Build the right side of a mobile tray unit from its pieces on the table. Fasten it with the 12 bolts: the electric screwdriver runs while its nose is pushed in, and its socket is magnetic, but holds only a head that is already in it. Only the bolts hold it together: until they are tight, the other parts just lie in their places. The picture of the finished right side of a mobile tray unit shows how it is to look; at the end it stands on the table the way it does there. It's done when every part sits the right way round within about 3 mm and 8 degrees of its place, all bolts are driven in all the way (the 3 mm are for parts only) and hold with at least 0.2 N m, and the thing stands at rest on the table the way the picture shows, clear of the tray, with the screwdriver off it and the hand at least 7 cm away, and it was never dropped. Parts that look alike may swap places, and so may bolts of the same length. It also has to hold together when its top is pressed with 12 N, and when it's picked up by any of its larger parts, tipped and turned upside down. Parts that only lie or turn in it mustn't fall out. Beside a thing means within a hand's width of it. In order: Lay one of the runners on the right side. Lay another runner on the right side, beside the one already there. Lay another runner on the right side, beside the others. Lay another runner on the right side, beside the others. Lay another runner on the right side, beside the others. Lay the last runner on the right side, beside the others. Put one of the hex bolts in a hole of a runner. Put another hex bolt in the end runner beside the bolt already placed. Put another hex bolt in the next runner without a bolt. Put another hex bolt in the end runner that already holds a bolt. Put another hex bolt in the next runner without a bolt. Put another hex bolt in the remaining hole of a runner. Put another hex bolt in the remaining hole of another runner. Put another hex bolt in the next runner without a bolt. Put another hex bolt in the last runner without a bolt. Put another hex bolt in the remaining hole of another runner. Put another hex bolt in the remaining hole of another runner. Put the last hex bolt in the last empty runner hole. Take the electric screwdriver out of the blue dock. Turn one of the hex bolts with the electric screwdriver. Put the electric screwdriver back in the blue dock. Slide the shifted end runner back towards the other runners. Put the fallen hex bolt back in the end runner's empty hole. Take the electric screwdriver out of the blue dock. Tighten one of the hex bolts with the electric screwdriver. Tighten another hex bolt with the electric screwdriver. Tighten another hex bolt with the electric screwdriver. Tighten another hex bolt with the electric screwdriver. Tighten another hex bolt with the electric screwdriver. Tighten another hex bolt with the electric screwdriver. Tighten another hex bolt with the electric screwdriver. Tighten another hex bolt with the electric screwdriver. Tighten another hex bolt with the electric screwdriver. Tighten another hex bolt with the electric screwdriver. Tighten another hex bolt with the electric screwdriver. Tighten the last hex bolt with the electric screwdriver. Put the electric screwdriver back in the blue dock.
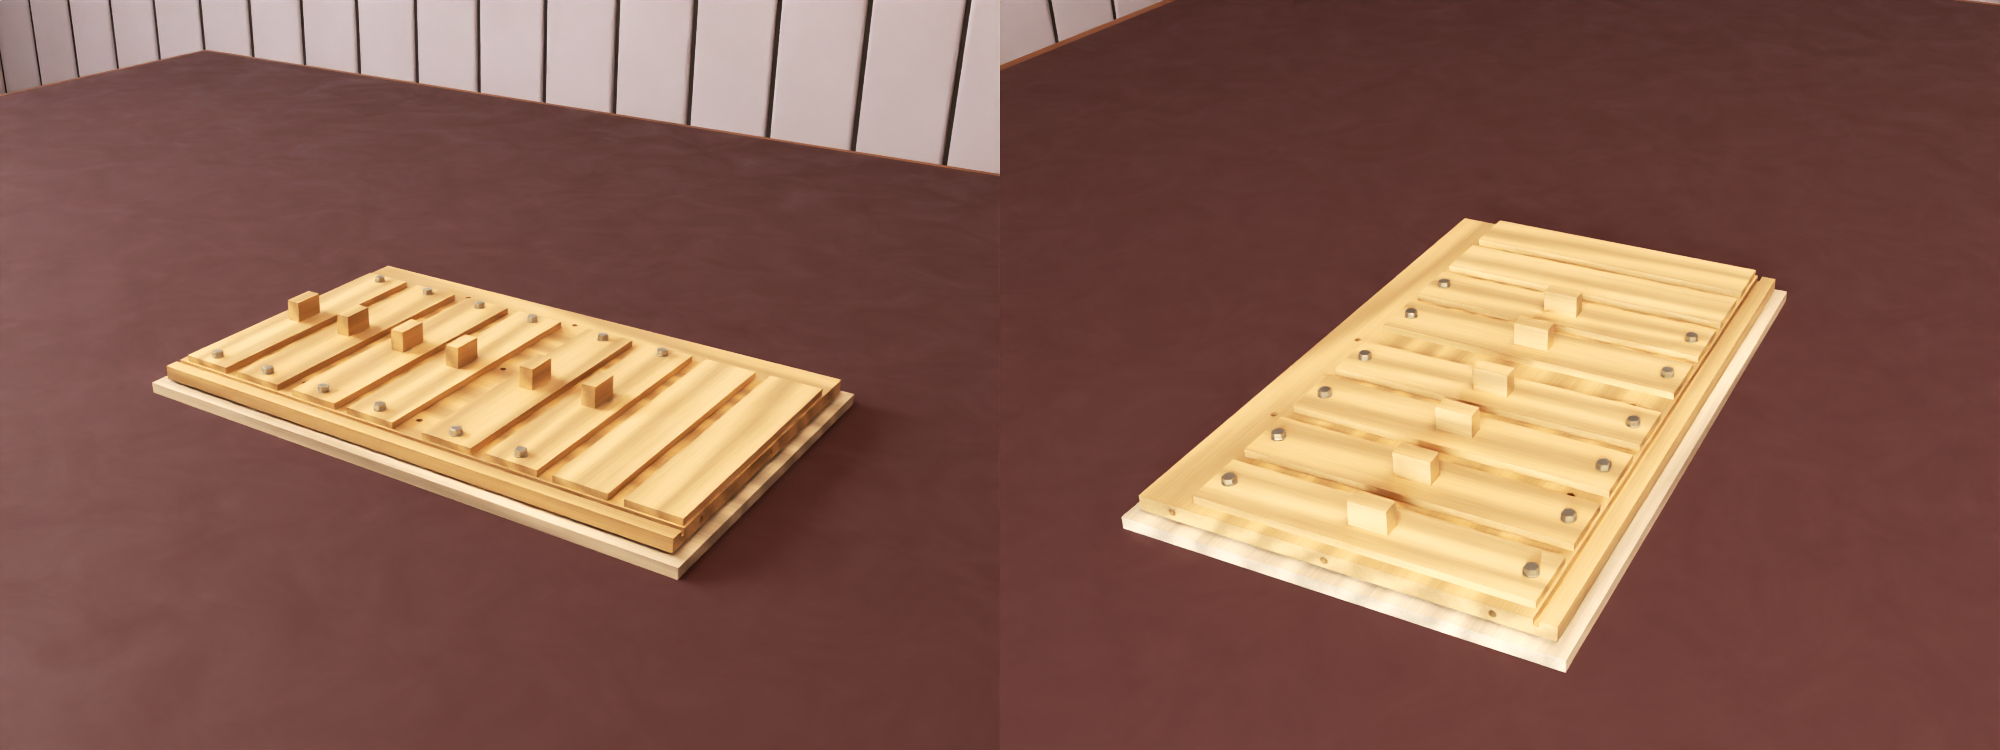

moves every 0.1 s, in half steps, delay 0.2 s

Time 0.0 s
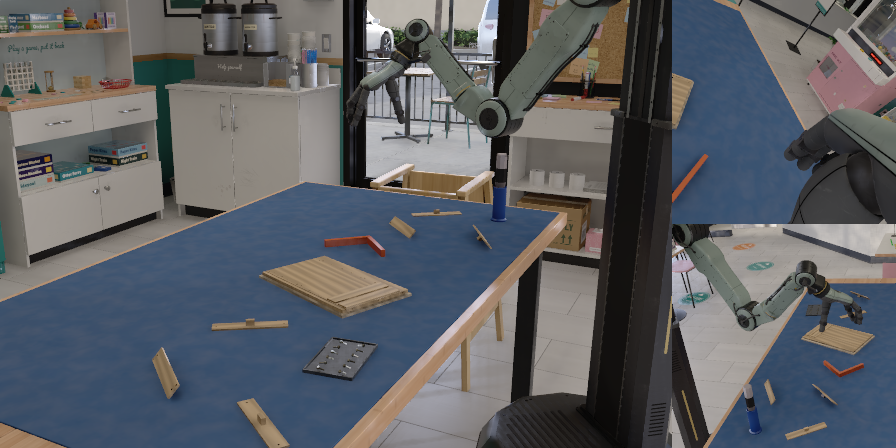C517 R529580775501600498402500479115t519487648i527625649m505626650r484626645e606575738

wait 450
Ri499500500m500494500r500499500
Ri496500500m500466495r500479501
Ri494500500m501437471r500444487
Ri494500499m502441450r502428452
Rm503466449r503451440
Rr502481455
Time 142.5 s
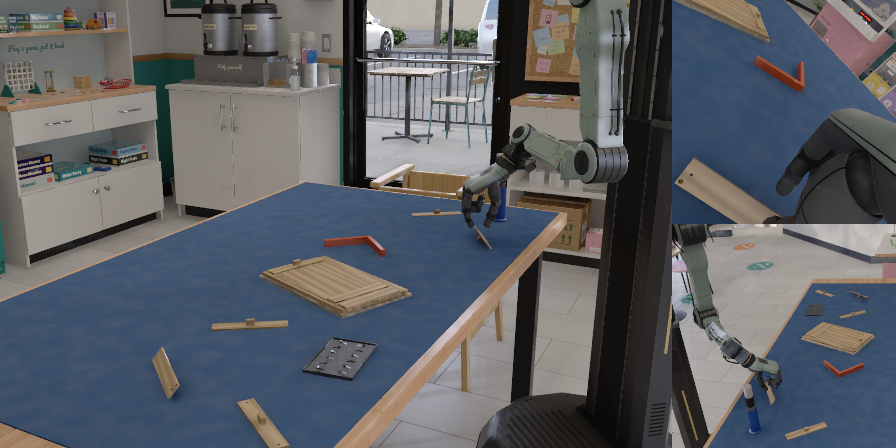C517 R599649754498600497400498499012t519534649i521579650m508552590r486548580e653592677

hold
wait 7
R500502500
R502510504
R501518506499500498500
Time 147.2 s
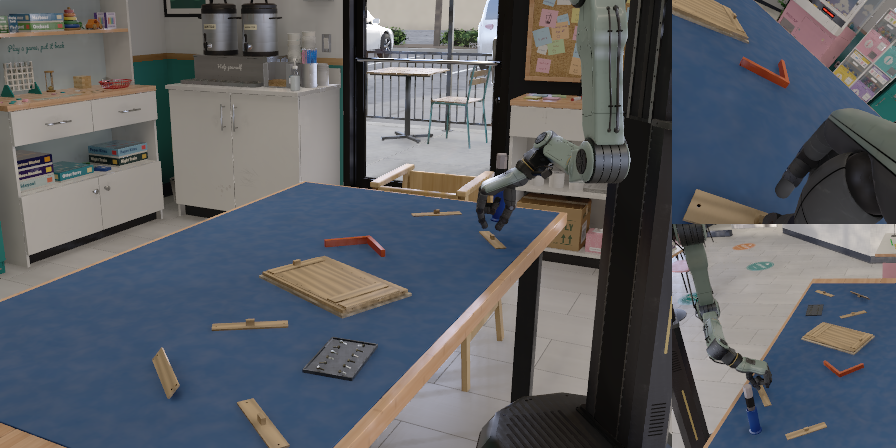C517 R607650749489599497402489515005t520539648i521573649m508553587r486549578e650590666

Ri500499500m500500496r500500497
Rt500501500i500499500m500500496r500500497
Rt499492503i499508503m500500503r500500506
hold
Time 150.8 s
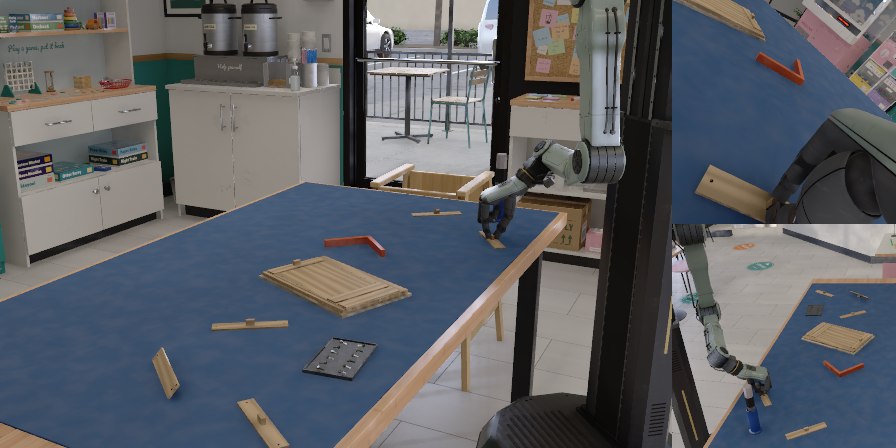C517 R608657750489599496401490506000t519545649i522567650m508552585r486549576e649591670

Rm500500496r500501497
Rr500501497
Rm500500497r500501497
Rm500501497r500501497
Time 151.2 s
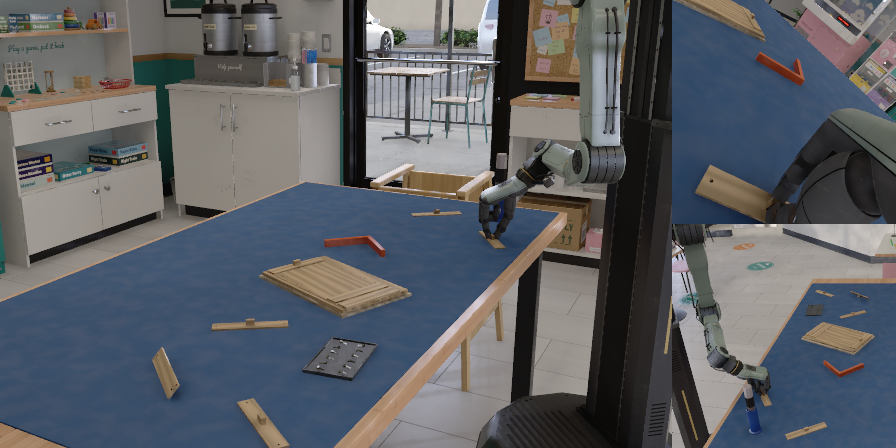C517 R608657750489599496401490506000t519545649i522567650m508553580r486550572e649591670

Rr500501498
Rr500501499
hold
hold
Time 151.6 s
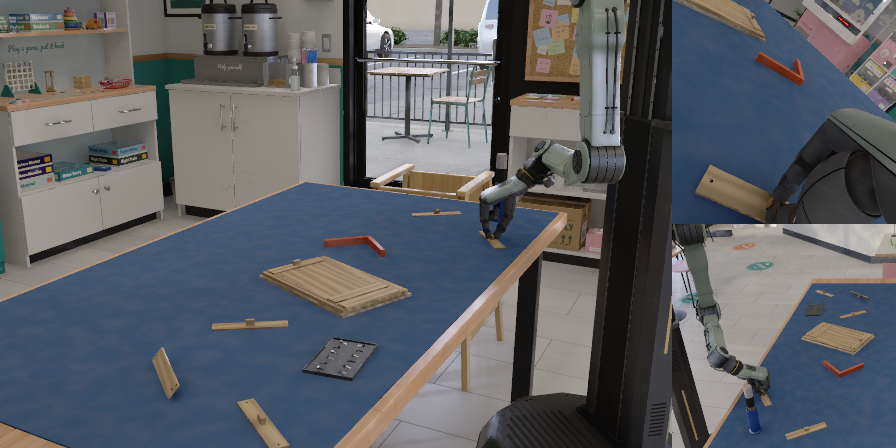C517 R608657750489599496401490506000t519545649i522567650m508554576r486551568e649591670

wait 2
R500500500
R500494500
R500488500
R491480495496502497500t503519493
R480476492493504495500
R467474482489504490500
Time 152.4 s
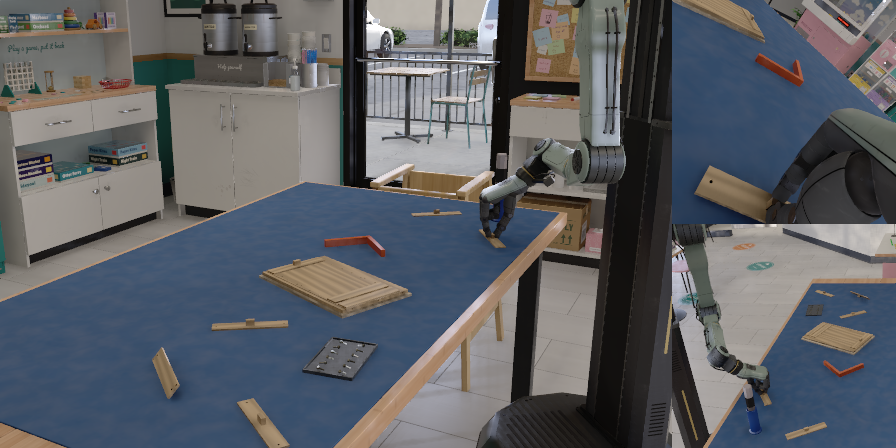C517 R608655750489599496401490506000t519545649i522567650m508554576r486551568e649591670

R454474478484506485500
R446480475483508484500
R444486471483510484500
R442488472484512481500
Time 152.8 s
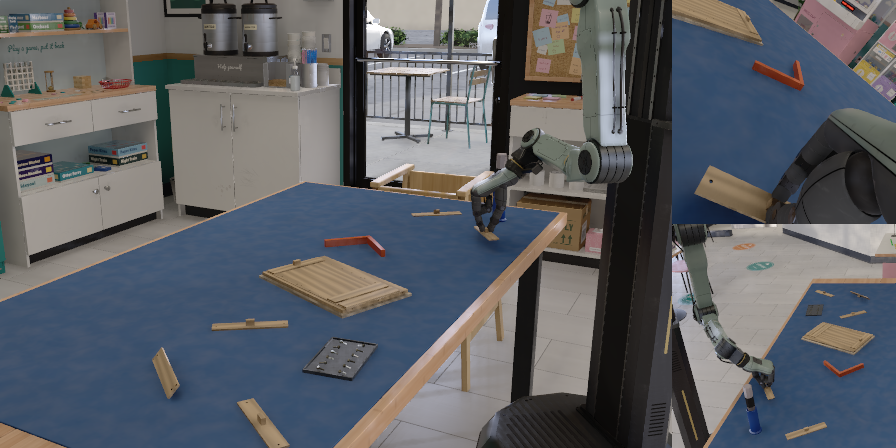C517 R601650746497599488401499510000t519546649i522567650m508554576r486551568e654591671

R440492471484512481500
R437494470487512482500
R434494469489514481500
R432494468490514478500
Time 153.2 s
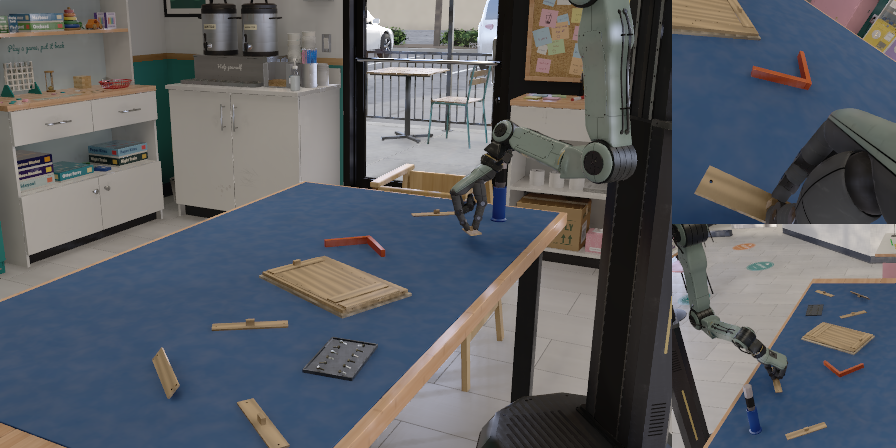C517 R589647740511596475403515518000t519546649i522567650m508554576r486551568e658592679

R430494465492516479500
R426494462497516479500
R425496458499518479500
R419496457500520478500
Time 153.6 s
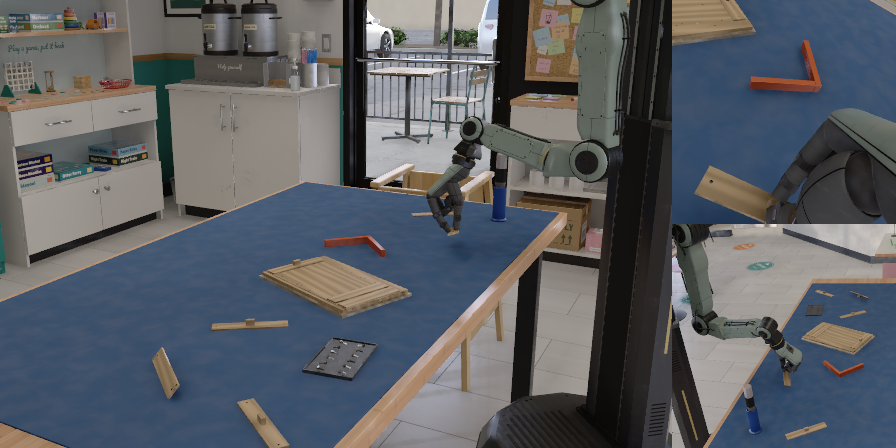C517 R574646733523591466409533527000t519546649i522567650m508554576r486551568e653594690

R416496454504520480500
R413496453508520480500
R412496451512522483500
R412496451516522488500
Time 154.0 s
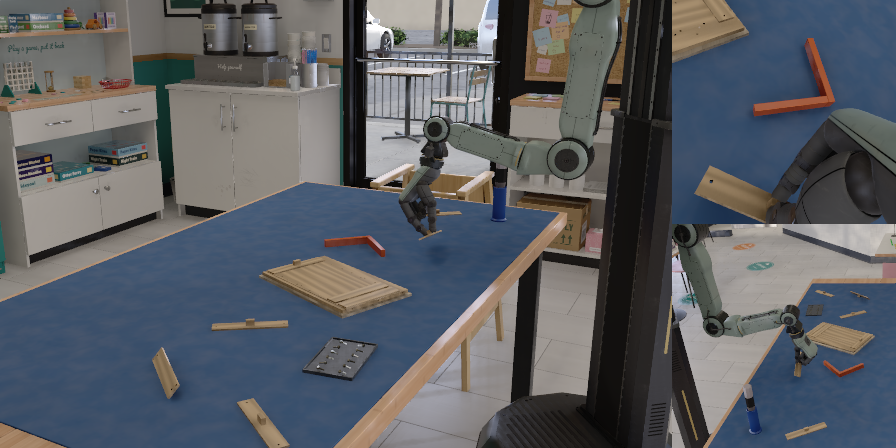C517 R556645723534587463421548539000t519546649i522567650m508554576r486551568e640594699

R415496448518522491500
R414496446520520495500
R416498445521518499500
R414498446523518502500
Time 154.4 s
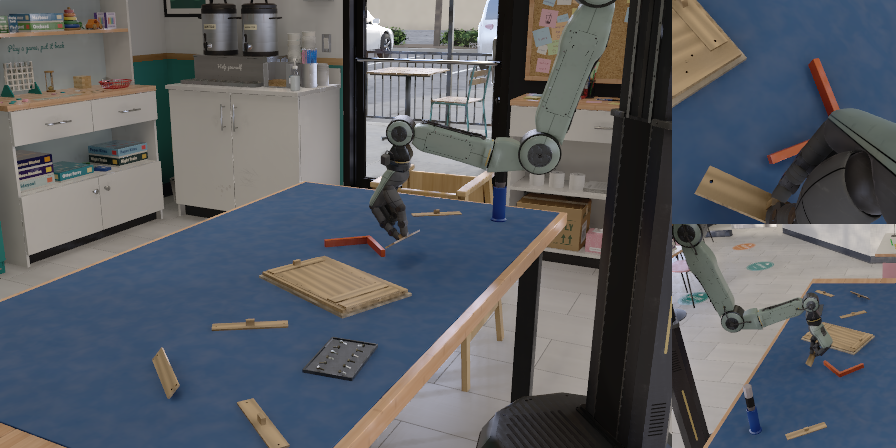C517 R536645713538586467436551557000t519546649i522567650m508554576r486551568e621590701

R415498448524518508500
R415496448524516513500
R417498447524514517500
R417500447522512523500
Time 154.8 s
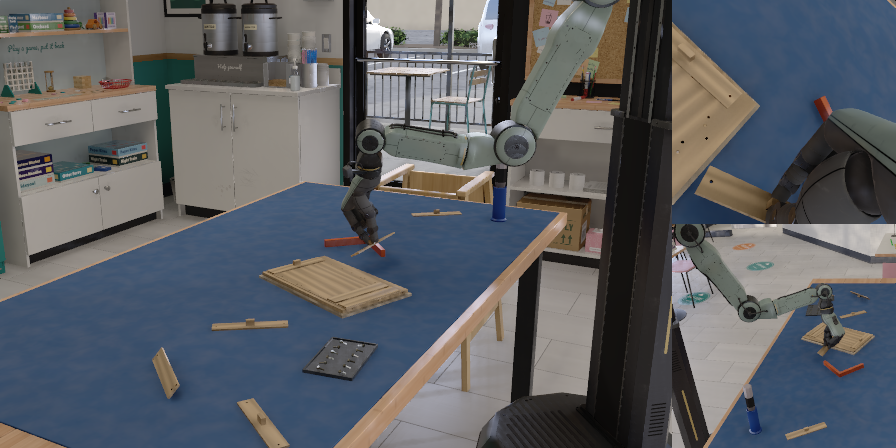C517 R517644702534591478445539574000t519546649i522567650m508554576r486551568e603584695

R419502450519512526500
R421502451518510529500
R428506450515508531500
R437512457511504528500
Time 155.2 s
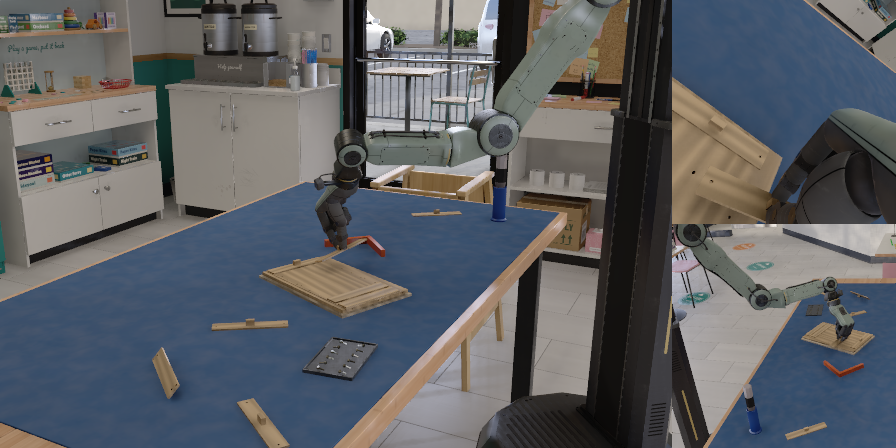C517 R497645691519598491449517584000t519546649i522567650m508554576r486551568e590576686

R451518468508502525500
R465522479504502518500
R479522488503502512500
R489516496
